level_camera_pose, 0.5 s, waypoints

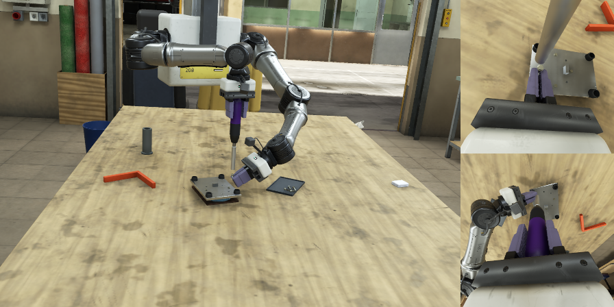R 38 337 1445, 1 100 0, -94 1 -35, 32. L 56 558 1456, -79 54 -29, -35 -1 94, 3. Base. Camera 633, 2 31 95, 100 -6 0
R510584611501600500406501465032 L514639614421554471465499594003 B500500500

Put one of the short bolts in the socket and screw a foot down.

R510588612501600500406501465000 L514639614421554471465499594000
